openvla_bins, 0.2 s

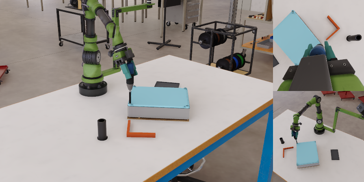R -25 -78 1641, 37 92 10, -57 32 -76, 41. Camera 803, 0 -92 -39

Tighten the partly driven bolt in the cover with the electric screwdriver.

128 129 129 128 128 128 4
